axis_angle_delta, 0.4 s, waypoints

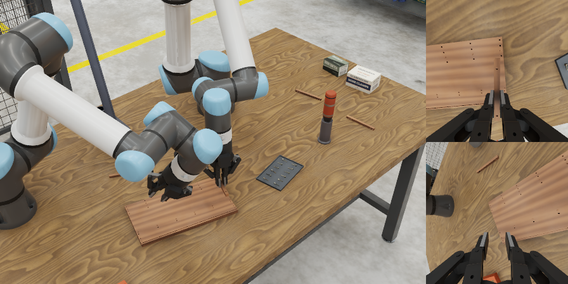R 436 -108 151, -52 -22 -82, 54 66 -52, 30. L 455 103 87, 8 -3 -100, 38 93 0, 8. Camera 1312 -627 1140, -60 49 -63, 65 76 -2

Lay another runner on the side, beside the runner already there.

right position: -8.6 0.7 -1.0; rotation: 0.48 -0.12 0.87 27.6
left position: -0.3 1.8 -4.0; rotation: 0.20 0.56 0.81 8.1; gripper: 0.0
